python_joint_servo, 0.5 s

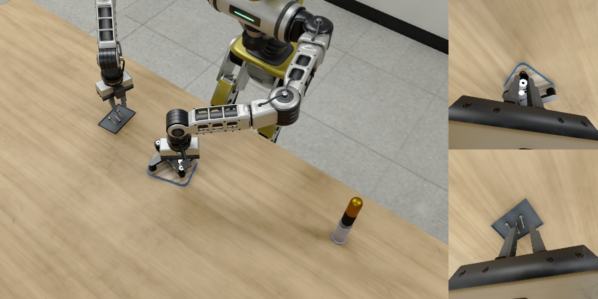R joints 107 44 -128 95 -79 64 152, 471 -251 57, 1 -1 -100, -96 30 -1, 26. L joints 86 18 -93 66 -91 85 -91, 546 93 80, 0 0 -100, 65 -76 0, 15. Torso joints 340. Base. Camera 1108 648 1228, -49 -34 -80, -60 80 2
right.servo_j([1.873, 0.767, -2.234, 1.660, -1.380, 1.110, 2.650])
right.gripper.move(0.026)
left.servo_j([1.508, 0.311, -1.622, 1.150, -1.597, 1.481, -1.597])
left.gripper.move(0.015)
torso.move(0.340)
base.move(0.000, 0.000, 0.000)

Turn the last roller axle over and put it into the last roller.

left.servo_j([1.500, 0.308, -1.626, 1.145, -1.601, 1.474, -1.597])
left.gripper.move(0.009)
